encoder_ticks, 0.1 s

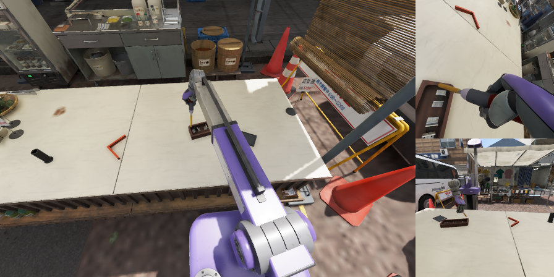R joints -12 89 263 13 -70 -66, 817 192 941, 7 -33 -94, 33 90 -29, 2, tips 13 43 118, 21 63 123, 4 57 122, -12 57 120, -27 58 108. Torso joints 683. Base. Head -5 54. Camera 30 166 1653, 58 -5 -81, -9 -100 0
1913,3057,263,2200,1248,1301,2,13,43,118,21,63,123,4,57,122,-12,57,120,-27,58,108,683,0,0,2048,1991,2662

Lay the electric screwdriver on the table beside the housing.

1926,3046,264,2263,1247,1373,0,13,51,115,21,55,121,4,57,122,-12,57,120,-27,59,108,683,0,0,2048,1990,2662
